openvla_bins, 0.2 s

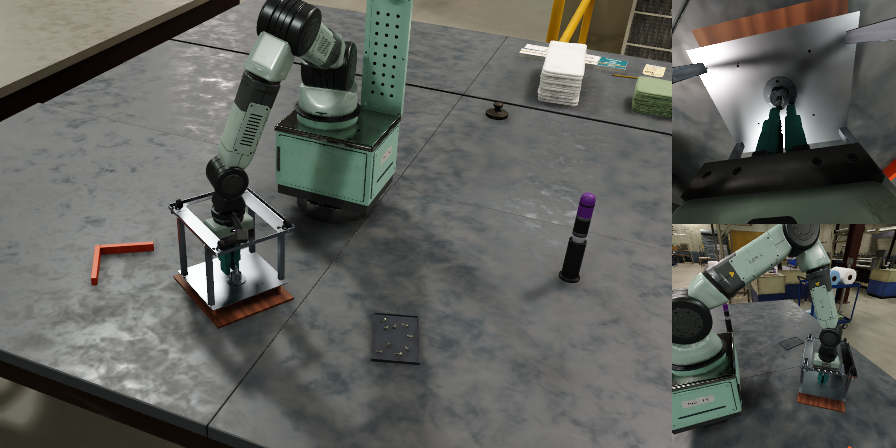R -231 92 1681, -5 85 53, -81 27 -51, 10. Camera 1026, 4 -85 -53

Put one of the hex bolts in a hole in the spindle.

128 127 127 128 128 128 28
